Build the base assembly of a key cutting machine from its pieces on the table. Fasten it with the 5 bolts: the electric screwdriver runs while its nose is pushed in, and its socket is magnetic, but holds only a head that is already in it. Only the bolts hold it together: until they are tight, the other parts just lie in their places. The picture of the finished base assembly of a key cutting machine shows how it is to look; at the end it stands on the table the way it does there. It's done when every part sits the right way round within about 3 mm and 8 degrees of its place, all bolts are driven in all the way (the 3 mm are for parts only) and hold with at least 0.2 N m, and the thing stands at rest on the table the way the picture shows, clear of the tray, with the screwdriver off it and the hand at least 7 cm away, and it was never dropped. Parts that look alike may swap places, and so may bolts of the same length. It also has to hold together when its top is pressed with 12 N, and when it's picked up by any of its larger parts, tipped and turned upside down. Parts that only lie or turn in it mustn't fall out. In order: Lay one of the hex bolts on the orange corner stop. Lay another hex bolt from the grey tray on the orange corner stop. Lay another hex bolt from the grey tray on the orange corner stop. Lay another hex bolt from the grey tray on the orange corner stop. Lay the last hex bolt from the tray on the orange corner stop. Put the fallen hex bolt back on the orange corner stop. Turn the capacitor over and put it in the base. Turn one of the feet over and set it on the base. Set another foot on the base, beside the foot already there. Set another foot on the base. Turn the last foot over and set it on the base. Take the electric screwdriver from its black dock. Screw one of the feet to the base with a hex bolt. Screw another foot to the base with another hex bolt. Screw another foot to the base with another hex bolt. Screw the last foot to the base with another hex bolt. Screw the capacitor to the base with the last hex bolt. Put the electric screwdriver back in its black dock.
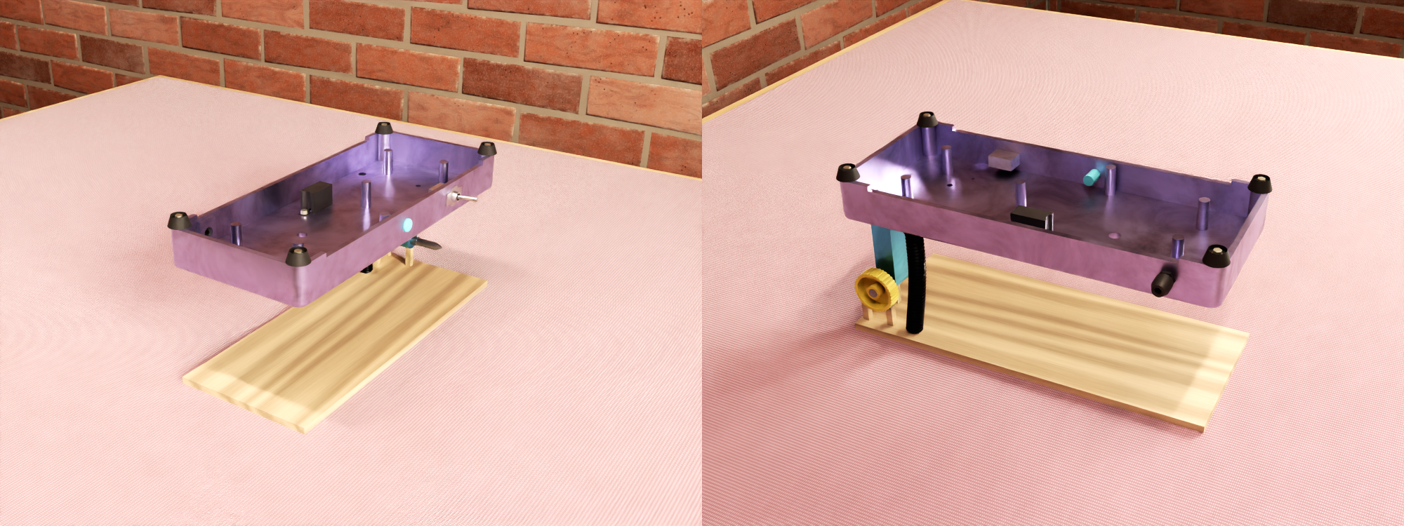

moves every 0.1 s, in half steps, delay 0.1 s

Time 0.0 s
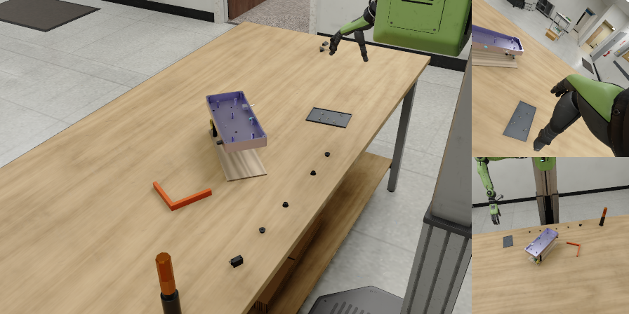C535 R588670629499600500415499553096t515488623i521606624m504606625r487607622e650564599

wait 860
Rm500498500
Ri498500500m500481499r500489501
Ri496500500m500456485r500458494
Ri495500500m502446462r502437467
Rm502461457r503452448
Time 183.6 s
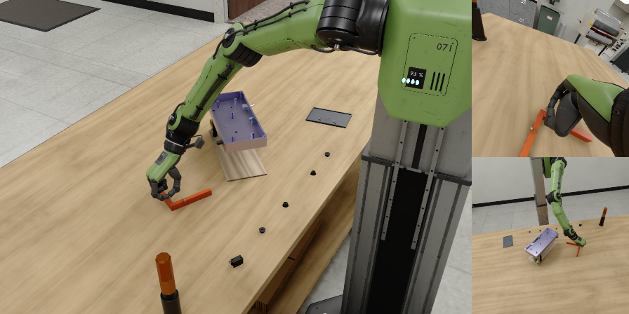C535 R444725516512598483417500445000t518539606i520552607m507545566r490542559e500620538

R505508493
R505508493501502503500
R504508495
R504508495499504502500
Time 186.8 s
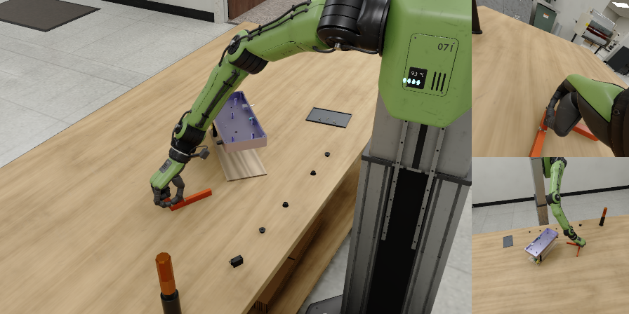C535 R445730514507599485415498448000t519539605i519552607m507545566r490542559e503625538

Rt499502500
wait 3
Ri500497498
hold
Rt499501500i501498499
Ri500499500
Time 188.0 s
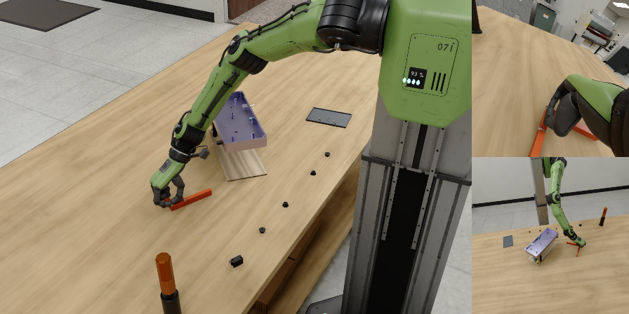C535 R445730514507599485414498448000t519539605i519552607m507545566r490542559e503625538

R499502502500500500500
Rt499497502i499502501
Ri499502501
hold
hold
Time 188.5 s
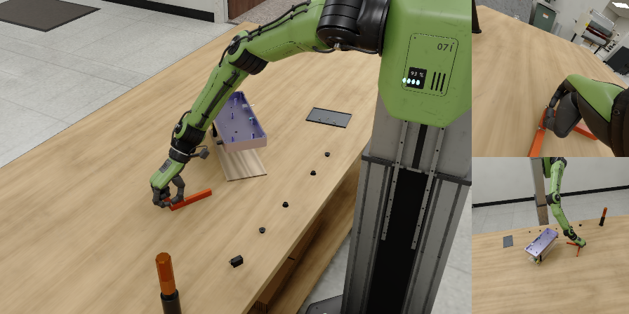C535 R445730514507599485414498448000t519536605i519555607m507545566r490542559e503625537

Rt499497502
hold
R502502501
Rt499497503i500499500
hold
hold
hold
hold
Rt500496503
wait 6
Rt499495503
hold
hold
Rt500495502
hold
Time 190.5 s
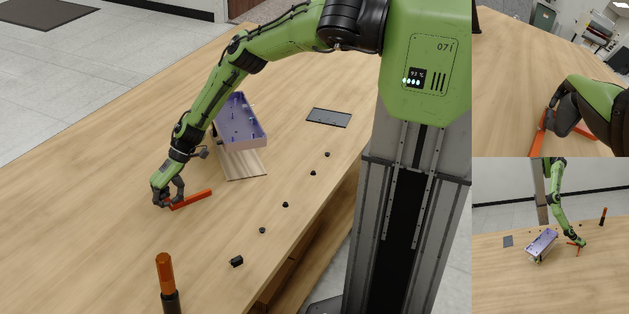C535 R445730514507599485414498448000t519535605i519555607m507544566r490542559e503625538

Rt500496502
hold
hold
Rt500497502
hold
hold
Rt500498503
hold
hold
hold
R500504500
Rt499497502
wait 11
Rt499498502
hold
hold
hold
hold
hold
hold
hold
hold
hold
hold
Rt498498502
hold
hold
hold
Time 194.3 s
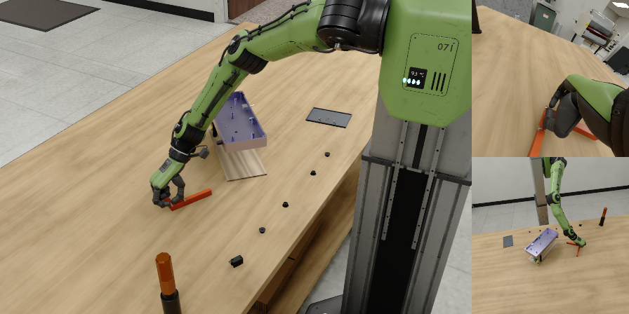C535 R445730514507599485414498448000t519535605i519555607m507544566r490542559e503625538

hold
hold
hold
hold
hold
Rt499498502
hold
hold
Rt499498501
hold
hold
hold
hold
hold
Ri500501500
Rt500499502
hold
hold
Ri500499500
hold
hold
hold
hold
Rt499499502
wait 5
Rt499498502
hold
hold
hold
Rt499499501
hold
hold
hold
hold
Rt499500501
hold
hold
hold
Rt499500501
hold
hold
Rt499500501
hold
Rt500501501i501500499
hold
Ri500500499
hold
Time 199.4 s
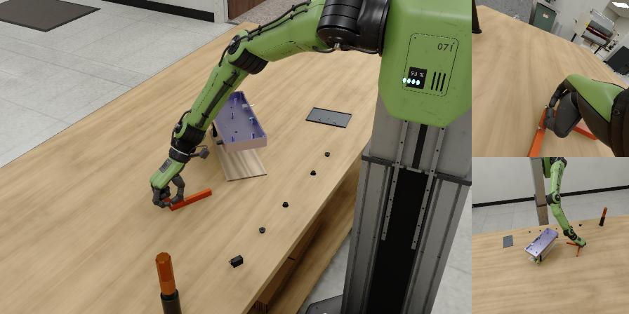C535 R445730514507599485414498448000t519537605i520555607m507544566r490542559e503625538

Ri499500501
hold
Rt500499501
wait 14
Ri500501501
hold
hold
Ri500501501
hold
hold
hold
Rt499499501
hold
hold
hold
hold
hold
hold
Rt500499501
hold
hold
hold
Ri499502501
hold
hold
Ri500501501
Ri500499499
hold
hold
Ri500499500
hold
hold
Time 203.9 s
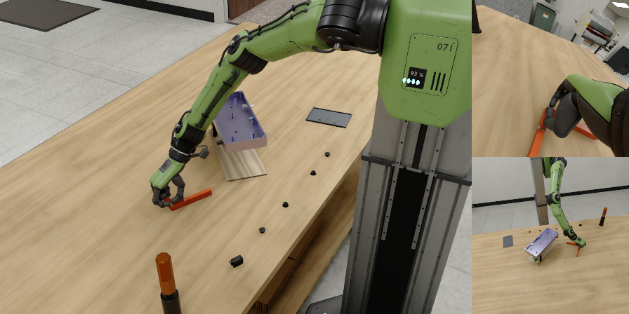C535 R445730514507599485414498448000t519537605i519556607m507544566r490542559e503625538

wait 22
Rt500500501
hold
hold
hold
hold
hold
hold
hold
hold
hold
hold
Ri501499499
hold
hold
hold
hold
hold
hold
hold
hold
hold
Ri500499500
Ri499499500
hold
hold
hold
hold
hold
hold
hold
hold
hold
hold
Ri500498499
hold
hold
hold
hold
hold
hold
hold
hold
hold
hold
hold
hold
hold
Rt500499501
hold
hold
Ri500499498
hold
hold
Ri500500501
hold
hold
hold
hold
Ri500501501
hold
Rt500500501
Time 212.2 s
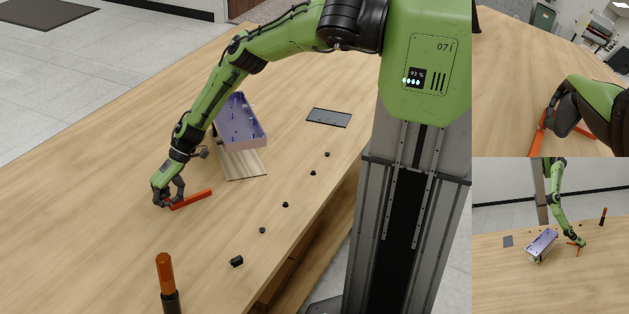C535 R445730514507599485414498448000t519537605i519555607m507544566r490542559e503625538

hold
hold
hold
Rt500499501
Ri499501501
hold
hold
hold
hold
Ri500502501
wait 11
Ri499501502
hold
hold
hold
hold
hold
hold
hold
hold
Rt500499501
hold
hold
hold
hold
Ri500502501
hold
hold
hold
Ri500499499
hold
hold
hold
Rt499498501
hold
hold
hold
hold
